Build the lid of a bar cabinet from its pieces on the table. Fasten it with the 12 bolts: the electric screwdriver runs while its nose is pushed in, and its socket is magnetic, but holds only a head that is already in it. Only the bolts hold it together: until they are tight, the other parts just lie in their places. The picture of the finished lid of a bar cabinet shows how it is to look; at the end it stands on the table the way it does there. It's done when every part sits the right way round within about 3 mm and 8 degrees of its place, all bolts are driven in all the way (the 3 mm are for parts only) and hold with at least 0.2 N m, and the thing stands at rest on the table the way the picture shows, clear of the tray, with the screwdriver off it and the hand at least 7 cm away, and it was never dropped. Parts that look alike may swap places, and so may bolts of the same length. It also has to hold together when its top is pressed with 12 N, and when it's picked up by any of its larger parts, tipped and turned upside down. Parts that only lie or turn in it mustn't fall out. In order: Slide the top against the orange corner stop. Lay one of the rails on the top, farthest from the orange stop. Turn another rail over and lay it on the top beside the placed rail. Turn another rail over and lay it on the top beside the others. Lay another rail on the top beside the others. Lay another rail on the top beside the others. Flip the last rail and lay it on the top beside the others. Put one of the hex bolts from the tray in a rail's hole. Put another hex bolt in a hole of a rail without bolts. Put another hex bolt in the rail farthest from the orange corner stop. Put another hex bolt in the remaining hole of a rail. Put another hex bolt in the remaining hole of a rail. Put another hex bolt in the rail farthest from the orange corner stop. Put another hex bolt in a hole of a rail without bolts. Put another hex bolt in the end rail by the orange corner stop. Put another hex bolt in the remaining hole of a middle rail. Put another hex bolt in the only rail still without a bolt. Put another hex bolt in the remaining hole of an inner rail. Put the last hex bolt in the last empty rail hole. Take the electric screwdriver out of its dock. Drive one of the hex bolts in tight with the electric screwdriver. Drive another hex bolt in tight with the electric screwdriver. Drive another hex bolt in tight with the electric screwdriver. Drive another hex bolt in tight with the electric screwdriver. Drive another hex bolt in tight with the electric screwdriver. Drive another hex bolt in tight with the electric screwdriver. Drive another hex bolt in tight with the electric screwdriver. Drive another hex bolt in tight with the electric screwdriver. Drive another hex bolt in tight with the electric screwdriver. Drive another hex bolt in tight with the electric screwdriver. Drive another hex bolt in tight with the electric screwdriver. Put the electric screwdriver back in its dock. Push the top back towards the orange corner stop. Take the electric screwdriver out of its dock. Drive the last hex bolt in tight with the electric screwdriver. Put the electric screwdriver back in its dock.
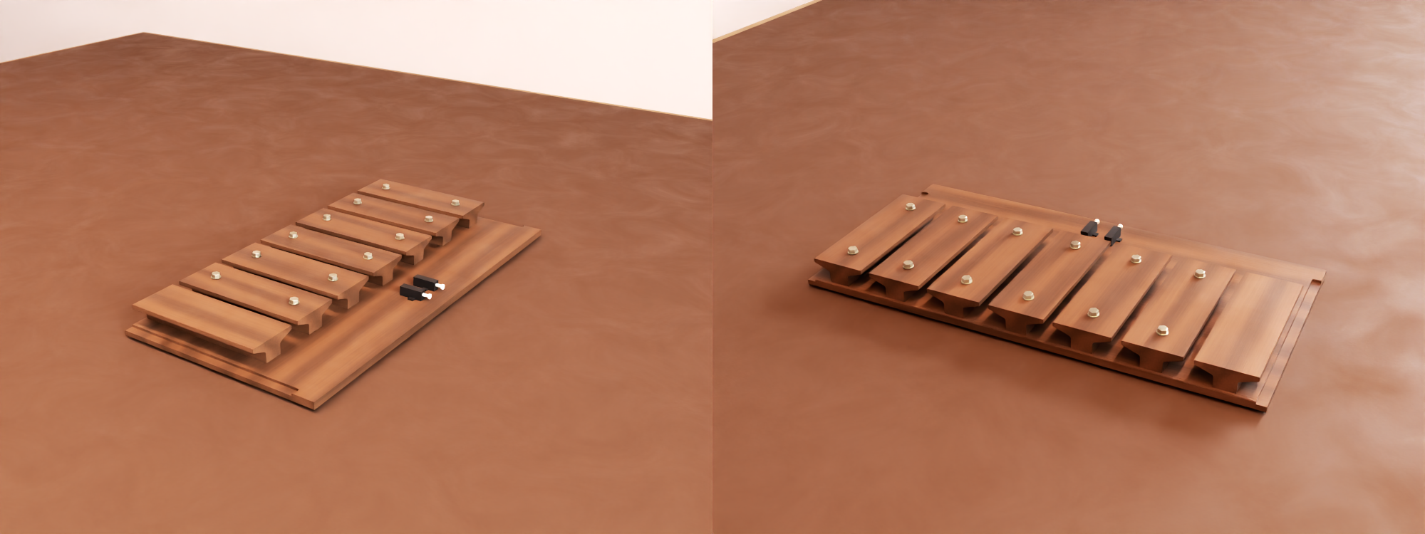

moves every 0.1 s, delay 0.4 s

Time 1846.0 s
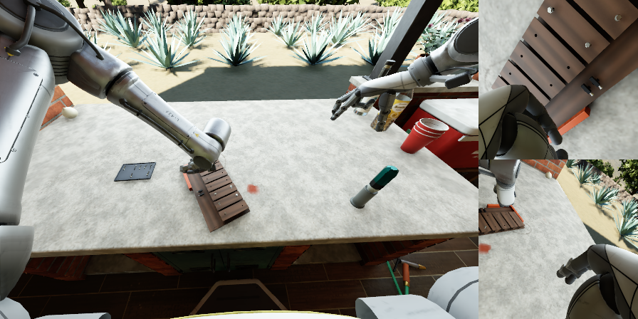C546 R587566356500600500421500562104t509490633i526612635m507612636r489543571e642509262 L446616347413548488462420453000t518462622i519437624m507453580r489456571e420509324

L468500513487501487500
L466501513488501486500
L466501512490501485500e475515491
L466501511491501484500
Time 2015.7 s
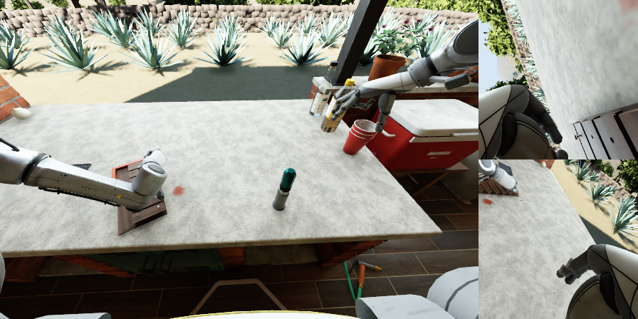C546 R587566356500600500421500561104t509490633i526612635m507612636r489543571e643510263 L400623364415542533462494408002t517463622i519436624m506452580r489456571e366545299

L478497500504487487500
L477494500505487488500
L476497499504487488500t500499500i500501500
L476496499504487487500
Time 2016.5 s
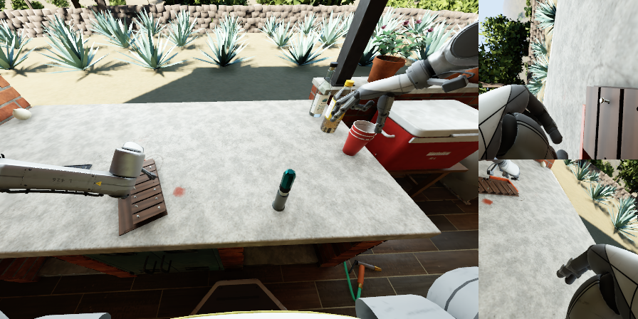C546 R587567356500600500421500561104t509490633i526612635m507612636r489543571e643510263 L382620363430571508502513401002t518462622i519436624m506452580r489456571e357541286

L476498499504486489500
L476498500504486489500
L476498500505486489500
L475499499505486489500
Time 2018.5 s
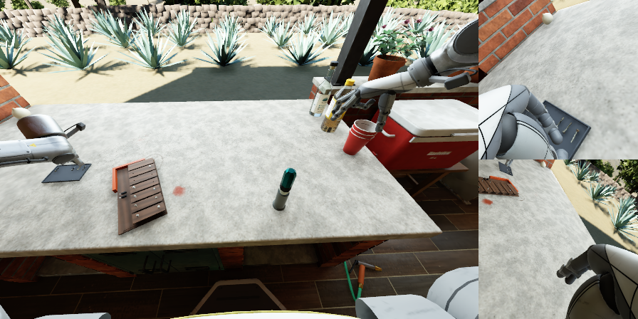C546 R587566356500600500421500562104t509490633i526612635m507612636r489543571e643510263 L332620362503600503594498466001t518462622i519437624m506452580r489456571e350534267

L479510498503486495500
L485514497502489496500
L491515498501494498500
L496513498501497500500
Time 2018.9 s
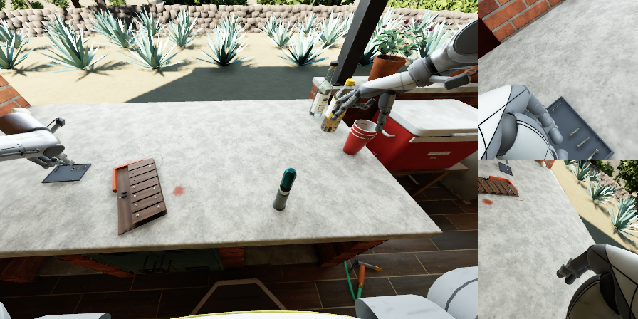C546 R587566356500600500421500562104t509490633i526612635m507612636r489543571e643510263 L320621362514598511599488490001t518462622i519437624m506452580r489456571e350536269

L500508499
L501503499
hold
hold
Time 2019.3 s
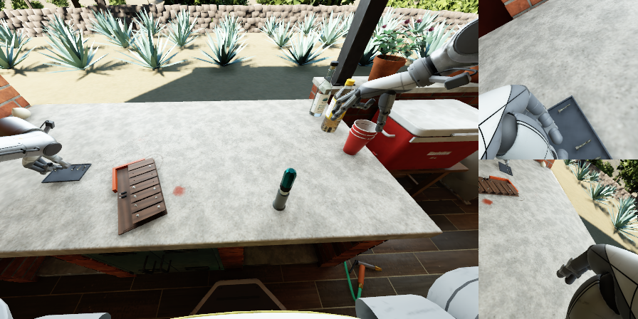C546 R587566356500600500421500562104t509490633i526612635m507612636r489543571e643509263 L312628361519597517597480509001t518462622i519437624m506452580r489456571e351541272

hold
hold
hold
hold
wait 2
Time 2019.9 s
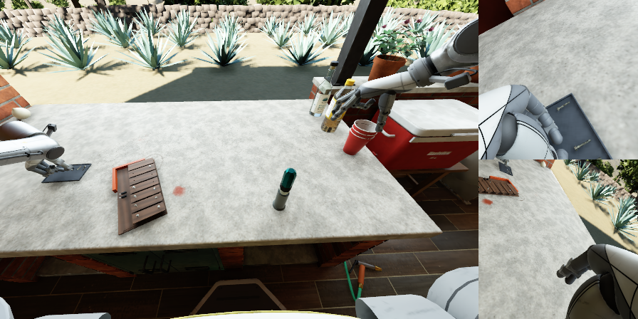C546 R587566356500600500421500562104t509490633i526612635m507612636r489543571e643510263 L311630362518597518598480510001t518462622i519437624m506452580r489456571e351542273

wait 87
L501500501
L501501505
L500504509
L500508512
L501508509
L500505504500500500500
L500502500
L501501499
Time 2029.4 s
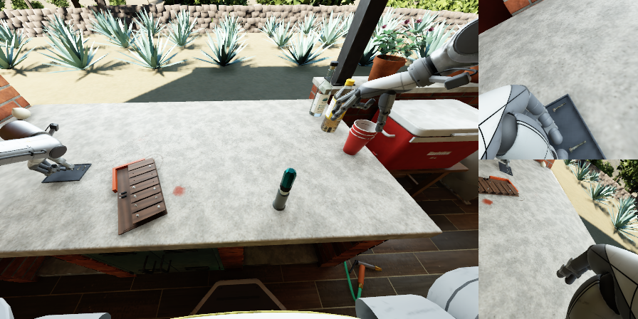C546 R587566356500600500421500562104t509490633i526612635m507612636r489543571e643510263 L311631363518597518597480510001t518462622i519437624m506452580r489456571e352544275

L501501499
L501502500
Li499500500
hold
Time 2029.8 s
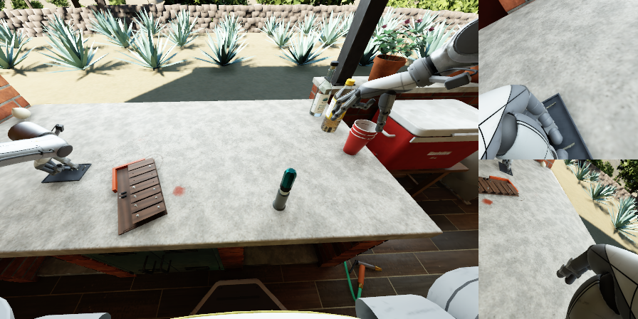C546 R587566356500600500421500562104t509490633i526612635m507612636r489543571e643510263 L311635367518597518597480510001t518462622i519437624m506452580r489456571e353547279

Lt500498500i500501501
Lt501495500i500504501
hold
Lt501495500i501504500
Lt500499500i500501500
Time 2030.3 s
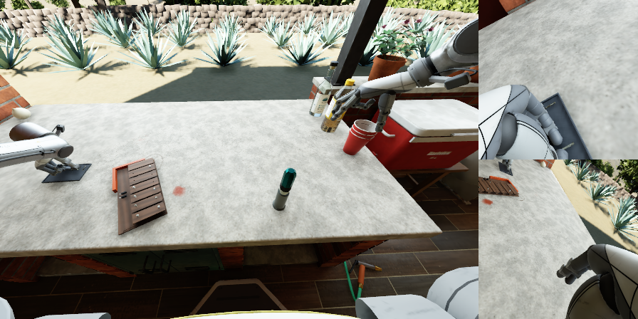C546 R587566356500600500421500561104t509490633i526612635m507612636r489543571e643510263 L311635367518597518597480510000t518462622i519438623m506452580r489456571e353547279

Lt500497499i500503499m500500498r500500498
Lm500500496r500500497
Lt500497499r500500497
Lt500497499m500500497r500500497
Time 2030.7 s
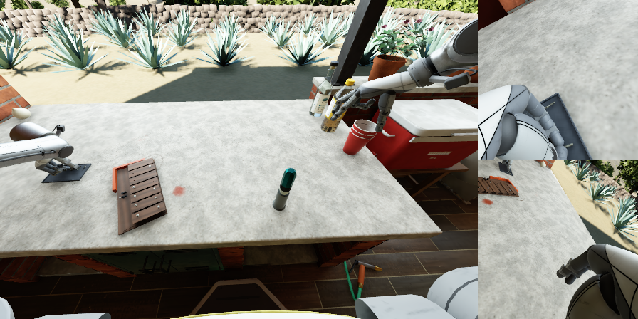C546 R587566356500600500421500562104t509490633i526612635m507612636r489543571e643510263 L311635367518597518597480510000t518457622i520443623m506452580r489456571e353547279

L500500499m500500497r500500497
Lm500500497r500499497
hold
hold
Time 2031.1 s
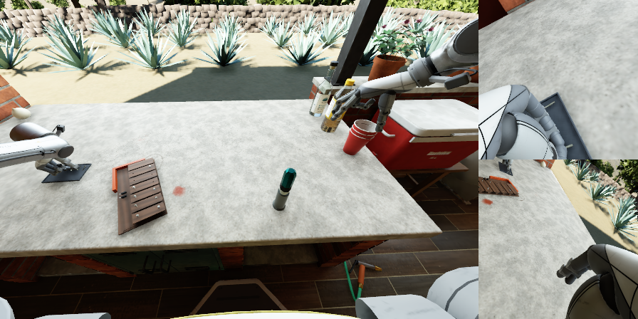C546 R587566356500600500421500562104t509490633i526612635m507612636r489543571e643510263 L311635367518597518597480510000t519456622i520444623m507452577r489456569e353547279

hold
hold
hold
hold
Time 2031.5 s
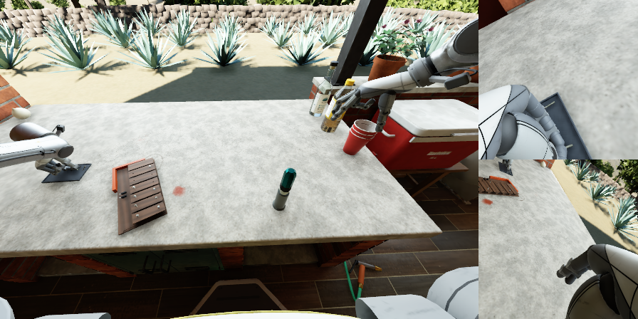C546 R587566356500600500421500561104t509490633i526612635m507612636r489543571e643510263 L311635367518597518597480510000t519456622i520444623m507452573r489455565e353547279

hold
hold
hold
hold
hold
hold
hold
hold
hold
hold
hold
hold
hold
hold
hold
hold
hold
hold
hold
hold
hold
hold
hold
Li500501500
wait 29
L500499499t500497499
L500494498i500500501
L500488498500501501500t500498499m500500501r500500501e500492500
L503482499499504502500t500498499i500500499
L507480499498507503500i500502499m500500502r500500502
L511483499497510505500t500498500
L513486500497513507500
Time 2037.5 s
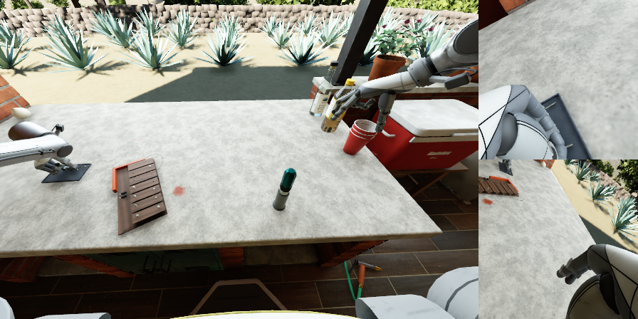C546 R587566356500600500421500562104t509490633i526612635m507612636r489543571e643510263 L311634366518597518597480510000t519456622i520444624m507452573r489455565e353547279

L514490499496515509500
L515493498496516509500m500500501r500501501
L515494499496516508500
L515493500496516508500
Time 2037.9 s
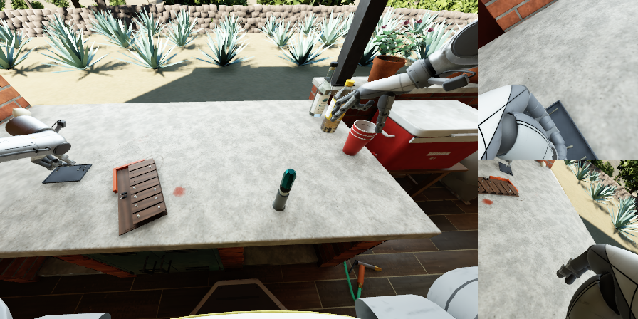C546 R587567356500600500421500562104t509490633i526612635m507612636r489543571e643510263 L315627367514598513599486498000t519455622i519443624m507453575r489455567e352542276

L516493500497516508500
L516494499497515508500
L516494498496515508500
L517494498496516508500
